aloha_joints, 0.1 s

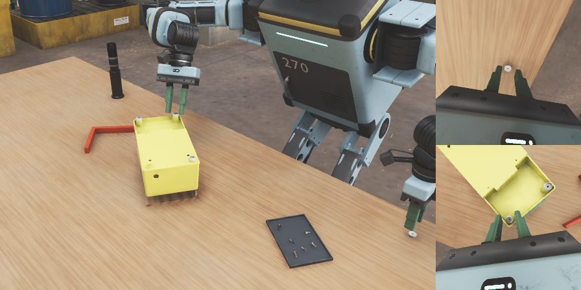R joints 115 57 -84 129 -108 74 -137, 481 -189 135, 37 22 -90, 50 -86 0, 28. L joints 110 94 -94 124 -98 78 -59, 348 458 44, -1 0 -100, -100 -1 1, 28. Torso joints 353. Base. Camera 1160 668 656, -61 -61 -51, -71 70 0
[1.925, 1.647, -1.639, 2.167, -1.702, 1.355, -1.035, 0.26, 2.007, 0.998, -1.459, 2.245, -1.893, 1.293, -2.393, 0.25, 0.353, 0.000, 0.000, 0.000]

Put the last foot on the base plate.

[1.893, 1.639, -1.661, 2.145, -1.728, 1.308, -1.043, 0.26, 2.014, 1.006, -1.420, 2.242, -1.851, 1.268, -2.355, 0.25, 0.353, 0.000, 0.000, 0.000]
